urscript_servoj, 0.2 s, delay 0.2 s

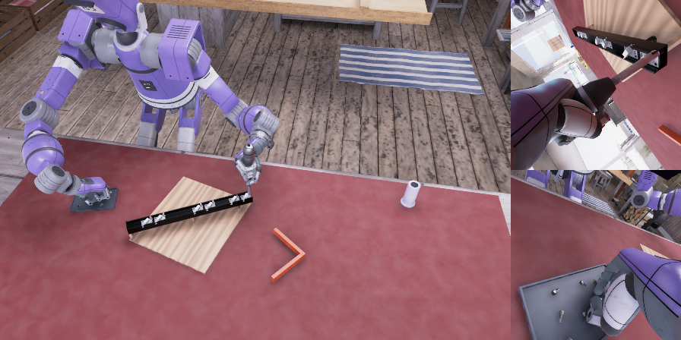R joints 96 15 -73 59 101 -93 -102, 496 -26 -1, -2 0 -100, -80 60 2, 0, tips 18 37 107, 19 57 108, 7 44 74, -10 40 66. L joints 20 29 51 113 78 -61 -128, 458 519 169, 84 50 -19, -48 86 17, 0, tips 37 -65 102, 20 -35 72, 5 -34 71, -9 -30 67. Torso joints 355. Base. Camera 1317 710 1082, -70 -15 -70, -21 98 -1
servoj([1.6698, 0.2624, -1.2797, 1.0259, 1.7605, -1.6271, -1.7814]) # right
rq_move(255) # right
set_thumb([0.018, 0.037, 0.107]) # right
set_index([0.019, 0.057, 0.108]) # right
set_middle([0.007, 0.044, 0.074]) # right
set_ring([-0.010, 0.040, 0.066]) # right
servoj([0.3438, 0.5047, 0.8983, 1.9712, 1.3530, -1.0667, -2.2286]) # left
rq_move(255) # left
set_thumb([0.037, -0.065, 0.102]) # left
set_index([0.020, -0.035, 0.072]) # left
set_middle([0.005, -0.034, 0.071]) # left
set_ring([-0.009, -0.030, 0.067]) # left
set_torso([0.355])
set_base([0.000, 0.000, 0.0000])

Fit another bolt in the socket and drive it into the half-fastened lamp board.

servoj([1.6718, 0.2640, -1.2771, 1.0309, 1.7613, -1.6305, -1.7765]) # right
set_thumb([0.018, 0.041, 0.107]) # right
set_index([0.019, 0.052, 0.108]) # right
set_middle([0.007, 0.044, 0.075]) # right
set_ring([-0.010, 0.041, 0.065]) # right
servoj([0.3449, 0.4942, 0.8959, 1.9650, 1.3570, -1.0580, -2.2488]) # left
set_thumb([0.034, -0.074, 0.097]) # left
set_index([0.022, -0.043, 0.055]) # left
set_middle([0.006, -0.042, 0.055]) # left
set_ring([-0.010, -0.042, 0.050]) # left
